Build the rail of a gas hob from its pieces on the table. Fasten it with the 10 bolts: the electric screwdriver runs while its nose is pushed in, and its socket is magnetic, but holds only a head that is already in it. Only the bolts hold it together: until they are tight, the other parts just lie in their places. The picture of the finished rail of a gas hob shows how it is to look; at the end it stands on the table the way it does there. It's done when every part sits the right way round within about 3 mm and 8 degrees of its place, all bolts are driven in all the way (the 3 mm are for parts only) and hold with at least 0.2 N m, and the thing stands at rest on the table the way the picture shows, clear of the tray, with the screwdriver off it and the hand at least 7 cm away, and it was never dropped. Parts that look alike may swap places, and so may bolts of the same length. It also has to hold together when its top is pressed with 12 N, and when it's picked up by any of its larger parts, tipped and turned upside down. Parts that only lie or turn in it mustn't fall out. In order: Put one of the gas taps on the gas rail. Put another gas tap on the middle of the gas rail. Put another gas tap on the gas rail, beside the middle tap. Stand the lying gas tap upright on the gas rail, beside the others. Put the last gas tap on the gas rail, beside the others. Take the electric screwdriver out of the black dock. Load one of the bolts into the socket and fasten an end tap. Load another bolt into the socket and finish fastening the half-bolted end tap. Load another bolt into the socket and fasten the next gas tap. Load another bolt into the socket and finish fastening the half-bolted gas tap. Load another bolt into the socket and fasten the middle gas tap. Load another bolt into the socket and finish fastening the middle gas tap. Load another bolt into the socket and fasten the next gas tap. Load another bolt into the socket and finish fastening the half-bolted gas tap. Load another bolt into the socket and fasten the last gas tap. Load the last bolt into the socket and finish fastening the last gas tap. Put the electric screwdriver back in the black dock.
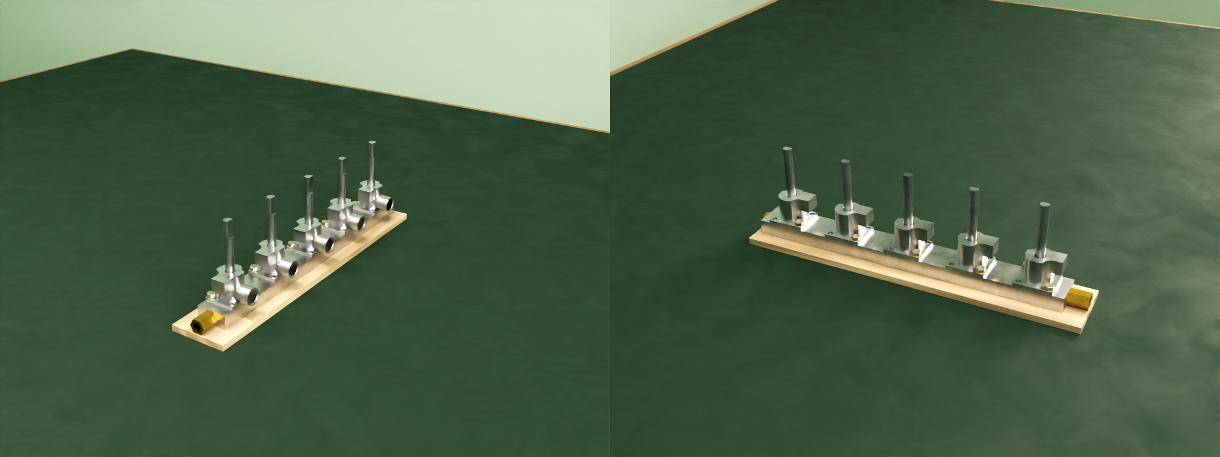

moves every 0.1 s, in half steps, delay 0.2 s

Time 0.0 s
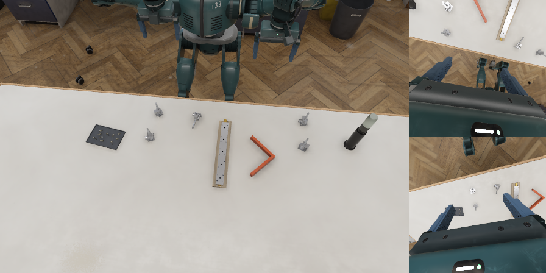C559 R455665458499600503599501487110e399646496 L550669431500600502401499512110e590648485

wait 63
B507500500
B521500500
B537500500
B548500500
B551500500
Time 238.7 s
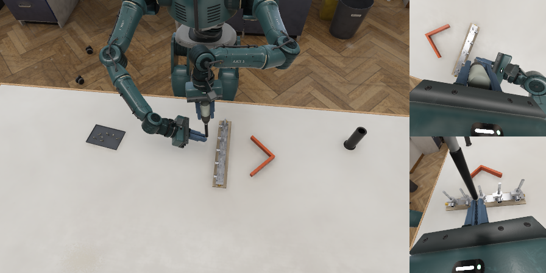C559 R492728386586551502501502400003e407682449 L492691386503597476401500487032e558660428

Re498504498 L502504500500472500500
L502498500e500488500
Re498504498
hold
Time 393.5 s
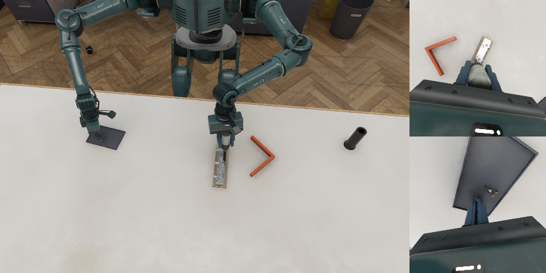C559 R372755410485599496532501405003e366663476 L509716372503597476401500487032e569661430

L500498504
hold
L498498502
L496498500502500500500
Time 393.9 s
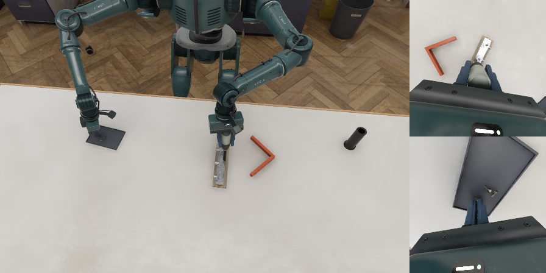C559 R372755410485599496532501405003e366663476 L509715372503597475401500487032e570661430

L496500498
L500502498
L502504500
hold
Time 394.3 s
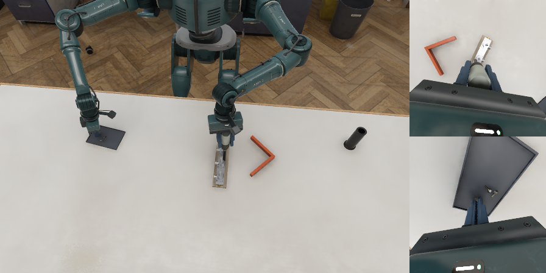C559 R372755410485599496532501405003e366663476 L509716372504597476401500487032e569661430

hold
hold
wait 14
R504488500 L500504502
R510468501502500498500 L500510502
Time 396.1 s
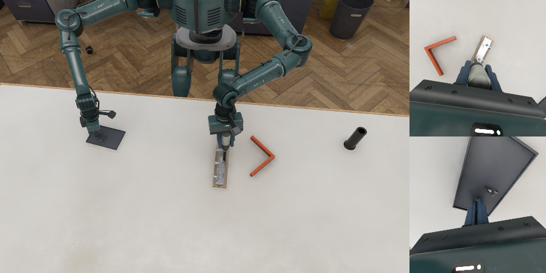C559 R372755410485599496532501405003e366663476 L509716372503597476401500487032e569661430

R536462498503502490500 L500512500
R574472496506504481500 L500514500
R598482493509506475500 L500514500
R604486494509506473500
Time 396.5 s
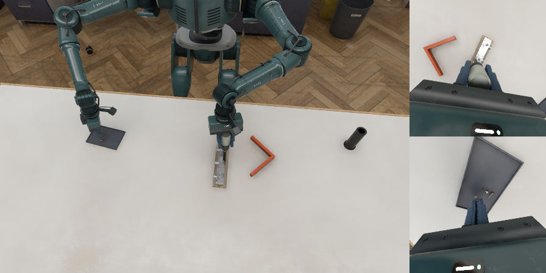C559 R378749410491600497531501405003e365661477 L509717372503597476401500487032e569662430

R604488494509504471500
R606488494509504471500e519502474
R606486492507506471500 L500512500
R604484492507506473500
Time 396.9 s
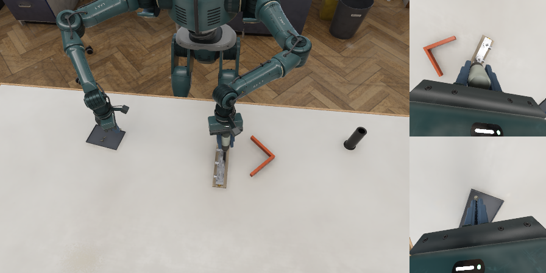C559 R401746408511599504528501404003e369662472 L509718372504597476401500487032e569662430

R606484492507506471500
R606484492507506471500
R608482492507506471500
R606484492507506471500e525514475 L500512500
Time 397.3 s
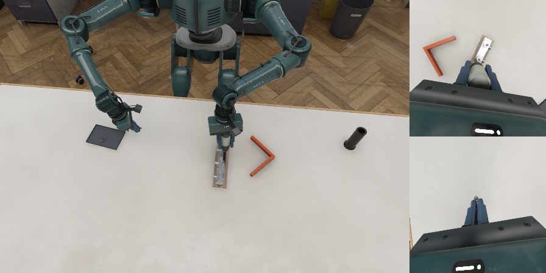C559 R424742407532594509523501403003e373664467 L509718372504597476401500487032e569662430

R604484492505506471500
R604484490505506471500
R606482492505506469500 L500510502
R604484492505506471500
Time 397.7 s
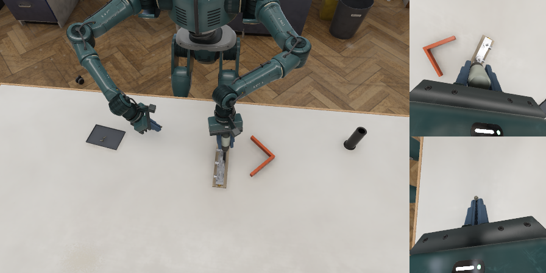C559 R447738405552585511519501402003e379667461 L509718372504597476401500487032e569663430

R604484492505504471500 L500512500
R606482492505506469500
R602482492503506471500e538528482 L500512500
R600482491503506471500
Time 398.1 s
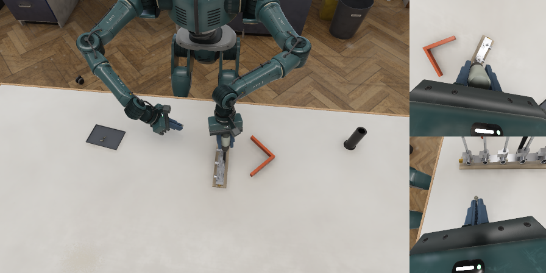C559 R469734404569571512516501401003e386674456 L509718372504597476401500487032e569663430

R602480490503506471500
R604480490503506470500
R600480491503506471500
R596482491503506471500 L502512500
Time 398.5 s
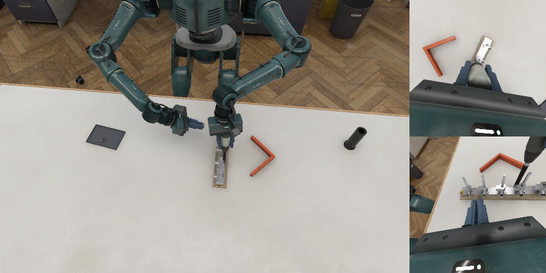C559 R491730402583554510512501401003e396681452 L509718372504597476401500487032e569662430

R576492491501506478500
R546506495500504486500
R520514496
R506516499 L500512500
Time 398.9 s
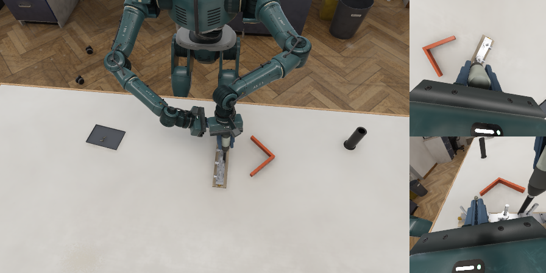C559 R510728401593537508508501400003e409692451 L509719372503597476401500487032e569663430

R500514500
R500510500
R500508500
R500508500
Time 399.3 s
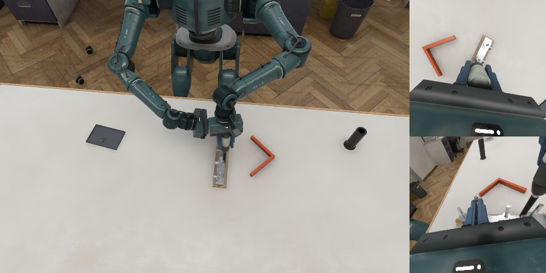C559 R511730401593536507508501400003e410694451 L509719372503597476401500486032e569663430

hold
R500506500500500500500
hold
hold
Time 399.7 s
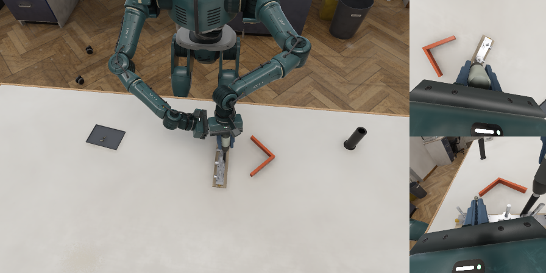C559 R511731401593536507508501400003e411694451 L509719372503597476401500487032e569663430

L500506500
L500500500
L500498500
hold
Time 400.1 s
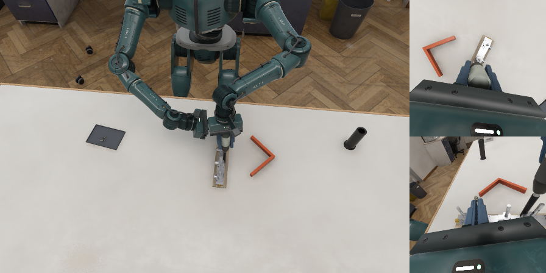C559 R511731401593536507508500400003e411695451 L509718372504597476401500487032e569662430

hold
hold
hold
hold
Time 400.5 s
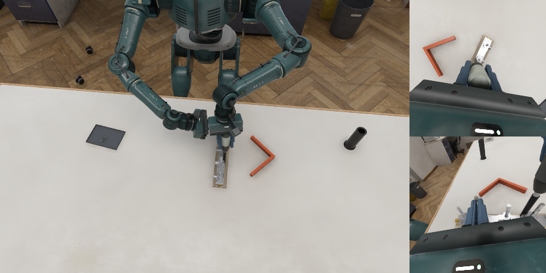C559 R511731401593536507508501400003e411695451 L509718372503597476401500487032e569662430

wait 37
L500500500
L500496500
L500488500
L500472500
L500458500
L500454500e500472500
R498502500 L500448502
